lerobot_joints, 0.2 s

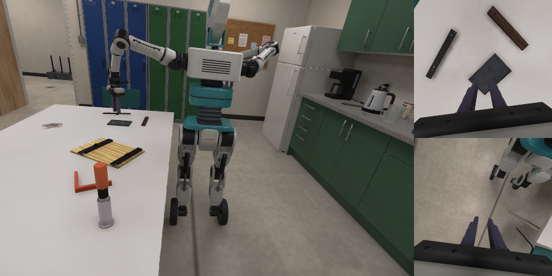R joints 127 43 -126 117 -70 71 -131, 400 -198 253, 0 0 -100, -22 98 0, 27. L joints 41 116 -89 99 108 -44 117, 162 635 90, 0 0 -100, -62 -78 0, 31. Torso joints 406. Base. Camera -1355 206 578, 91 -14 -40, -11 -99 11
{"right_j1.pos": 126.8, "right_j2.pos": 42.9, "right_j3.pos": -126.5, "right_j4.pos": 116.5, "right_j5.pos": -69.8, "right_j6.pos": 70.9, "right_j7.pos": -130.8, "right_grip.pos": 21, "left_j1.pos": 41.1, "left_j2.pos": 115.5, "left_j3.pos": -89.3, "left_j4.pos": 98.8, "left_j5.pos": 107.8, "left_j6.pos": -44.5, "left_j7.pos": 117.0, "left_grip.pos": 24, "t1.pos": 405.9, "forward.pos": 0.0, "left.pos": 0.0, "turn_left.pos": 0.0}

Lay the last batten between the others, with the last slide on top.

{"right_j1.pos": 126.8, "right_j2.pos": 42.9, "right_j3.pos": -126.5, "right_j4.pos": 116.5, "right_j5.pos": -69.8, "right_j6.pos": 70.9, "right_j7.pos": -130.8, "right_grip.pos": 21, "left_j1.pos": 41.2, "left_j2.pos": 109.4, "left_j3.pos": -84.2, "left_j4.pos": 94.0, "left_j5.pos": 105.4, "left_j6.pos": -49.2, "left_j7.pos": 110.4, "left_grip.pos": 27, "t1.pos": 405.9, "forward.pos": 0.0, "left.pos": 0.0, "turn_left.pos": 0.0}
